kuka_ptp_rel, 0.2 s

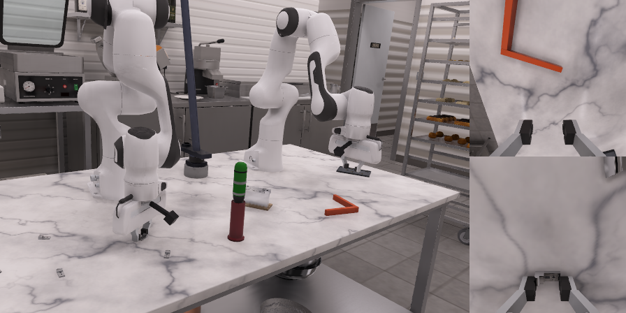R joints -15 20 0 159 -1 1 -44, 411 -453 773, 0 0 -100, 50 -87 0, 27. L joints 0 7 4 145 0 28 -85, 521 328 890, 0 -1 -100, -100 -1 0, 36. Camera 1328 -910 1257, -74 62 -25, 63 77 6

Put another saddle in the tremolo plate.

R: PTP_REL {A1 0.20, A2 -2.66, A3 0.05, A4 0.79, A5 0.02, A6 1.86, A7 0.22}
R: GRIP(0.2)
